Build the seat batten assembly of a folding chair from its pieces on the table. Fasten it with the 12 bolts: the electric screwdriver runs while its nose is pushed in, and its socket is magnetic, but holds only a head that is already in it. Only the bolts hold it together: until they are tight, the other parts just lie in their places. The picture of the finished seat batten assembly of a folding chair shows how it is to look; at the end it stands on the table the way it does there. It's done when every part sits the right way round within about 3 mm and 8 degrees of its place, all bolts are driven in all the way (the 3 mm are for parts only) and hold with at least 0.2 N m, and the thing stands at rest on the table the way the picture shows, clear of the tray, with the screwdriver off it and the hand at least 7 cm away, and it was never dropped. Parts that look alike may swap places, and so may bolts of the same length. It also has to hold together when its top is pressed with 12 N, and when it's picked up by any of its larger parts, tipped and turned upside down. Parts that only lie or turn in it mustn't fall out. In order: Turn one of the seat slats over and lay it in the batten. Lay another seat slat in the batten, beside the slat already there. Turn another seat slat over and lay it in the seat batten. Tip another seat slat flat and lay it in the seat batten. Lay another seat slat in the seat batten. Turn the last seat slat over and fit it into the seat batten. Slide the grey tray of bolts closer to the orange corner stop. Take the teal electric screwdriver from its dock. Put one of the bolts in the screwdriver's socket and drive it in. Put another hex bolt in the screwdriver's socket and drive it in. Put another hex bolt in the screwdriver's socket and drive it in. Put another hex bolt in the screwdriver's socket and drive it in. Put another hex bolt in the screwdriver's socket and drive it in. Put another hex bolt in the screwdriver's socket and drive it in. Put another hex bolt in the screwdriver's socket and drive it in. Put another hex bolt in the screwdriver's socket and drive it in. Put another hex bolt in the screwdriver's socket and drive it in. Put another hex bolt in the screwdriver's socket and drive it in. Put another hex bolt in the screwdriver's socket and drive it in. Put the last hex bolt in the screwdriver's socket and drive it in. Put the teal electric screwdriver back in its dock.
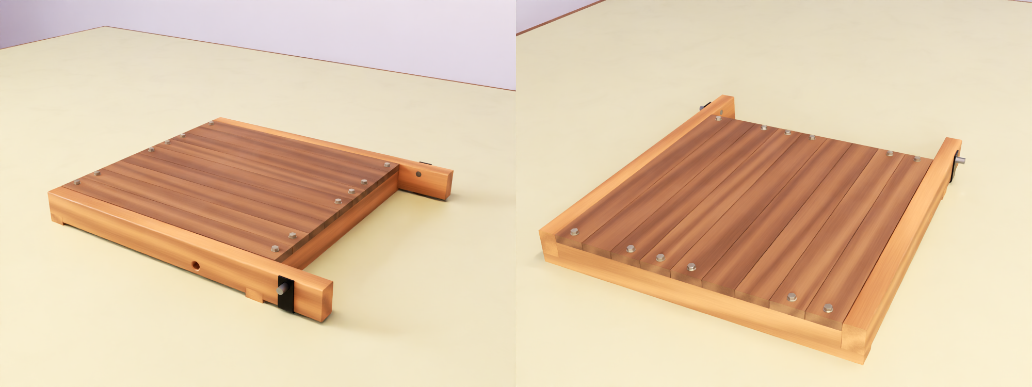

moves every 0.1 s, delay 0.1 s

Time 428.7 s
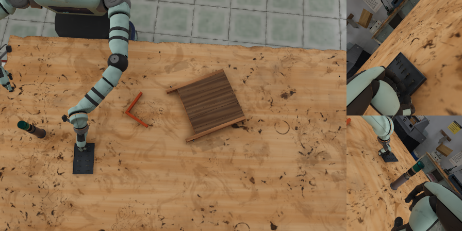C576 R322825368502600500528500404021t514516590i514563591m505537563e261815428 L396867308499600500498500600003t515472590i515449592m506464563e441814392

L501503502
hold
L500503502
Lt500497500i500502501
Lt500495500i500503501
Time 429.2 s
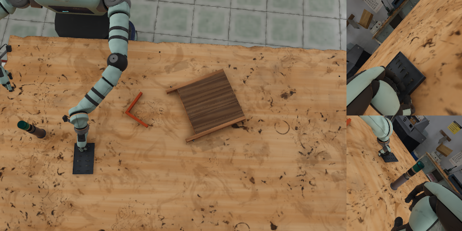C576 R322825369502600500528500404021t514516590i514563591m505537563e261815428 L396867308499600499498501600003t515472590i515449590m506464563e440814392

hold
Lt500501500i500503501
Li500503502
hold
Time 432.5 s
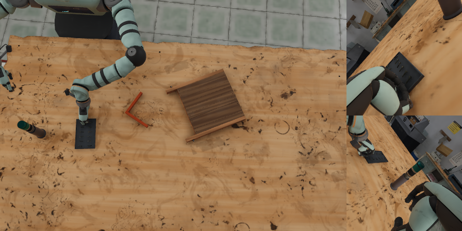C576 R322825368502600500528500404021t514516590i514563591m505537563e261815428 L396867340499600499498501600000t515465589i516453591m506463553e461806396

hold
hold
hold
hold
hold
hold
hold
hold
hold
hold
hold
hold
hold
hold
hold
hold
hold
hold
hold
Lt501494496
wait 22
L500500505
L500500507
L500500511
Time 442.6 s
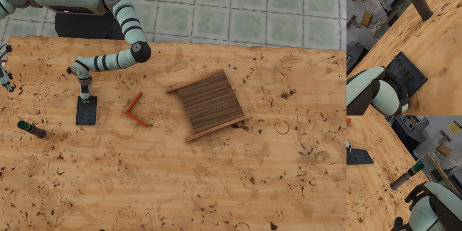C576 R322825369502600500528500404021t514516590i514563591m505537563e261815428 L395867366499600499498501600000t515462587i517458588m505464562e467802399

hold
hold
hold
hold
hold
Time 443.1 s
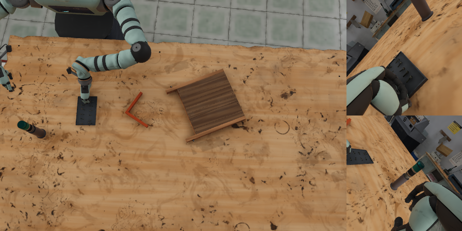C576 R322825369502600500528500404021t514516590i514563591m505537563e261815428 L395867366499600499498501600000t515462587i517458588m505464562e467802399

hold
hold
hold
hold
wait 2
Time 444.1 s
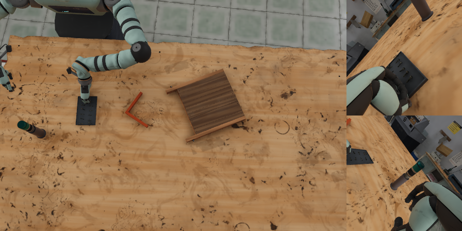C576 R322825369502600500528500404021t514516590i514563591m505537563e261815428 L395867366499600499498501600000t515462587i517458588m505464562e467802399

hold
hold
hold
hold
hold
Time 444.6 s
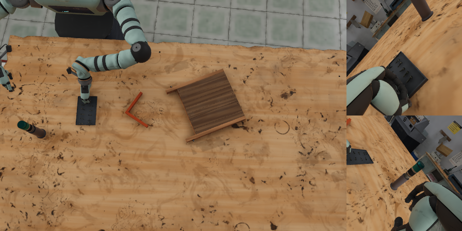C576 R322825369502600500528500404021t514516590i514563591m505537563e261815428 L395867366499600499498501600000t515462587i517458588m505464562e467802399

hold
hold
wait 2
L501499502
L501495502
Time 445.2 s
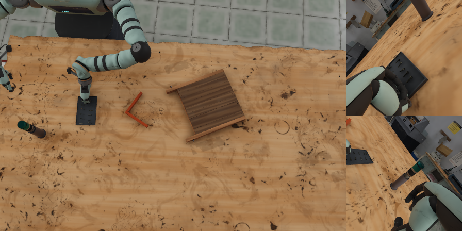C576 R322825369502600500528500404021t514516590i514563591m505537563e261815428 L396867366499600499498501600000t515462587i517458588m505464562e467802399

L500488505
L500479508
L501470511t500504501
L501464512e502475507
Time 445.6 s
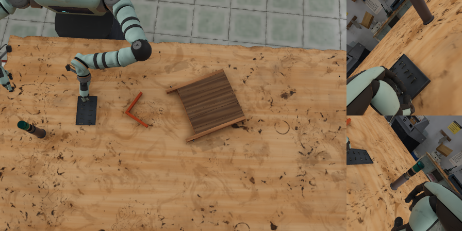C576 R322825369502600500528500404021t514516590i514563591m505537563e261815428 L396859369499600499498501600004t514473591i515449592m505464563e468796400

L500469511i500499500
L500479508
L500488504
hold
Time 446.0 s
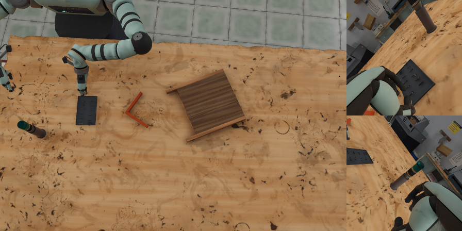C576 R322825369502600500528500404021t514516590i514563591m505537563e261815428 L396850372499600499498501600005t514473590i515448592m505464563e469789403

hold
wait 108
Lt500502503i499497504m500500502
Lt500511511i498486512m500499515
Lt501522514i500474513m499483534
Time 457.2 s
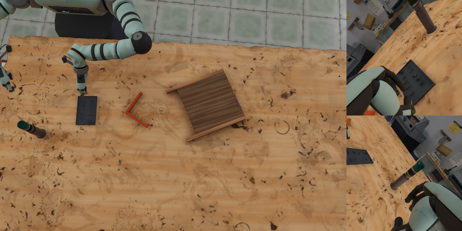C576 R322825369502600500528500404021t514516590i514563591m505537563e261815428 L396850372499600499498501600007t514475593i514446595m505464564e468789403

Lt500531509i505470507m498454538
Lt500524503i505479501m500452525
Lt498515499i505490499m502470508
Lt498507498i503496499m502484500
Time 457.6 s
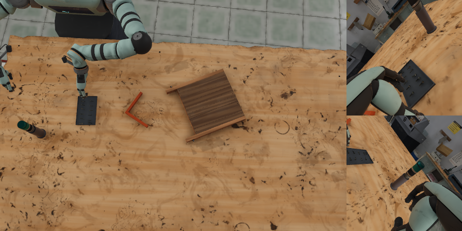C576 R322825369502600500528500404021t514516590i514563591m505537563e261815428 L396850372499600499498501600076t514506605i518413605m504421606e468789403

hold
hold
Lt500501500
L501496501
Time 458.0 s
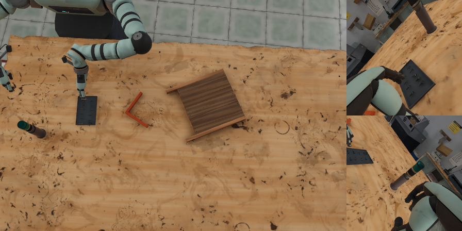C576 R322825369502600500528500404021t514516590i514563591m505537563e261815428 L396850372499600499498501600080t513510603i520411604m505411605e468789403

L501487501
L500476501
L500463501
L500457501
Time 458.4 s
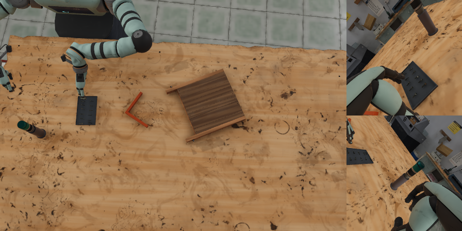C576 R322825368502600500528500404021t514516590i514563591m505537563e261815428 L396842372499600499498501600080t513511603i520411604m505411605e469784405

L500465502
L500478502
L500490501
hold
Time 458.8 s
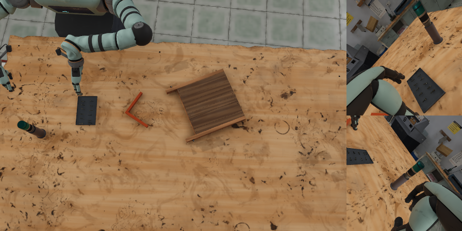C576 R322825369502600500528500404021t514516590i514563591m505537563e261815428 L395830373499600499498501600080t513511603i520410604m505411605e469779408

L501498501
hold
hold
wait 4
L499498499499502499500
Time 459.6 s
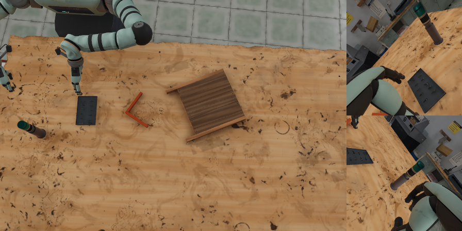C576 R322825369502600500528500404021t514516590i514563591m505537563e261815428 L396830372499600499498501600080t513511603i520410604m505411605e470778408

L498496495498505499500
L496494491496508499500e499502498
L494492487494511498500
L492490484491514496500e497502497
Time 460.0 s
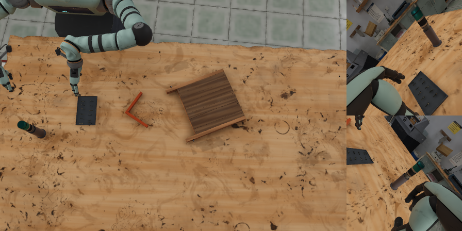C576 R322825368502600500528500404021t514516590i514563591m505537563e261814428 L394828369501600495508505600080t513511603i520410604m505411605e469779407

L491489479489517494500
L490484475486519493500e497504497
L490481472483522490500e497502498
L490476469479524487500
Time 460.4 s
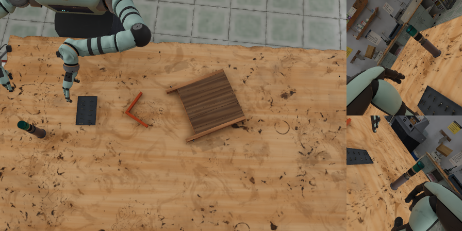C576 R322825369502600500528500404021t514516590i514563591m505537563e261815427 L390823358507597476535520591080t513511603i520410604m505411605e468780406

L490471467475525484500e497504497
L491468465472526480500
L492465464469526475500
L492462465465525471500
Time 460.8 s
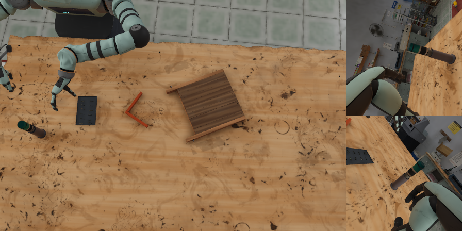C576 R322825369502600500528500404021t514516590i514563591m505537563e261815427 L386810341516577438574533559080t513511603i520410604m505411605e466781405

L493459468461524466500
L493457471458522462500
L492456475455520459500e495505495
L492457480453517456500e495507494
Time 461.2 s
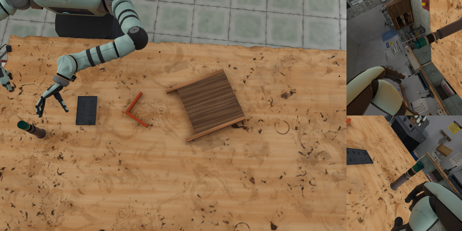C576 R322825369502600500528500404021t514516590i514563591m505537563e261815427 L382791326513518402599505514080t513511603i520410604m505411605e464782403

L491460486451514454500e495507494
L490467492450511453500e495508494
L489473496450509452500e494508494
L487481500451507452500
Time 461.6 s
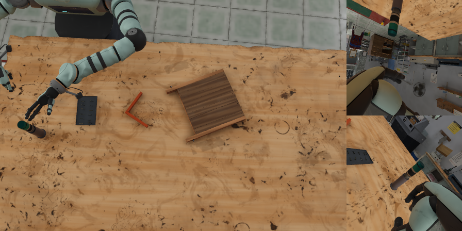C576 R322825369502600500528500404021t514516590i514563591m505537563e261815427 L376773320479448417582445514080t513511603i520410604m505411605e463783402

L487488502452506453500
L489495505453505454500
L492506505456505455500
L495513503459505457500e495511494
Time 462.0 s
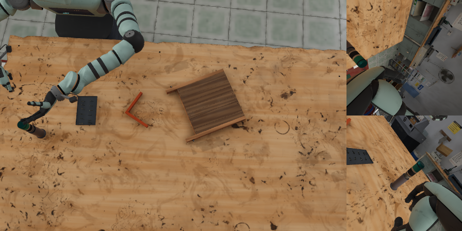C576 R322825369502600500528499404021t514516590i514563591m505537563e261815427 L369770322428438468536428559080t513511603i520410604m505411605e461785401

L497518500463505460500
L500520501466505463500
L503526498470505465500
L505522495474505469500
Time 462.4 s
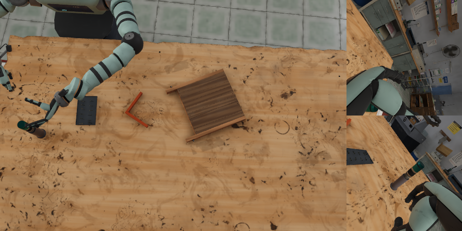C576 R322825369502600500528499404021t514516590i514563591m505537563e261815428 L367780323402483498506459591080t513511603i520410604m505411605e459787400

L507520496479505473500
L508515499483505477500
L507512500486504481500
L506510499490503486500
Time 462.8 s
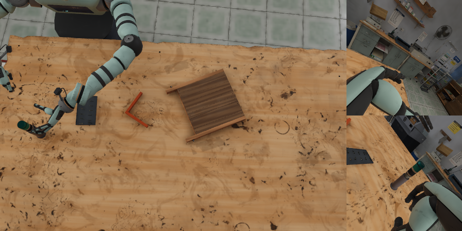C576 R322825369502600500528500404021t514516590i514563591m505537563e261814428 L370791321403522505503487599080t513511603i520410604m505411605e459788399

L504506499494502491500
L502502500497501496500
L501499502499500499500
hold
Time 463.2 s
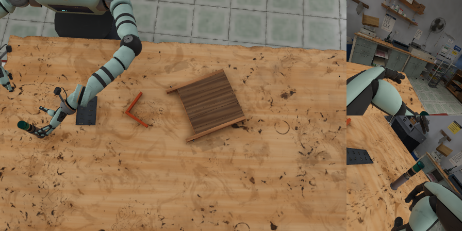C576 R322825368502600500528500404021t514516590i514563591m505537563e261814428 L371794320406534506504495600080t513511603i520410604m505411605e458788399

hold
hold
hold
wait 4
L500500502t500496501i500504501m500504500
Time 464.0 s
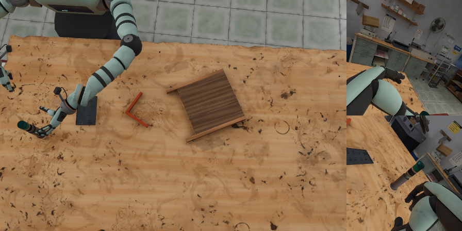C576 R322825369502600500528500404021t514516590i514563591m505537563e261814428 L371794320406534505504495600080t513511603i520410604m505411605e458788399

L499506501t500491501i500509501m500509500
L497516501t500489501i500512501m500512500
L493528502t500494500i500505500m500505500
L490536503t499495500i500504500m500505500
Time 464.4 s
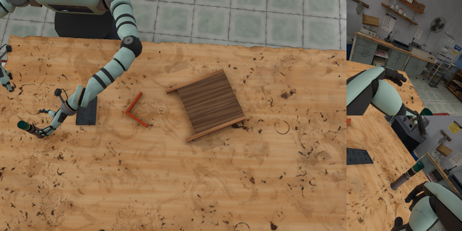C576 R322825369502600500528500404021t514516590i514563591m505537563e261814428 L369802320406534505504495600066t513500605i520422606m505421605e458792398

L490538504i500501500m500502500
L491534504t500489500i500505500m500506499
L493523503t501482500i499509500m500509499
L496513503t500501500i500501500m500501500
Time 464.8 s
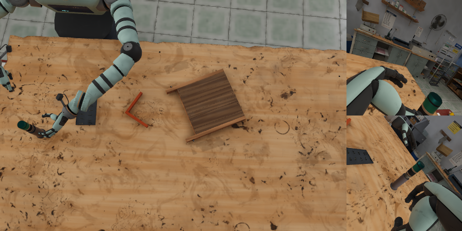C576 R322825368502600500528500404021t514516590i514563591m505537563e261814428 L365817320406534505504495600050t513490605i520427606m505427605e457798396

L498505503m500497501
hold
Lm500498500
Li500499500
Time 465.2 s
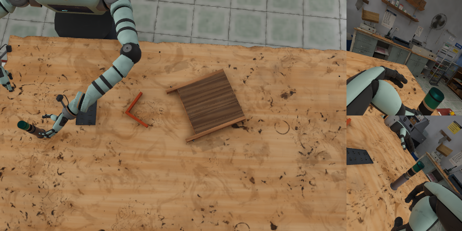C576 R322825369502600500528500404021t514516590i514563591m505537563e261814428 L365818321406534505504495600059t512497605i520425606m505424605e457799396

hold
hold
hold
L501498502
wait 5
L500498502
Le499515498
Le500525497
Le499528497
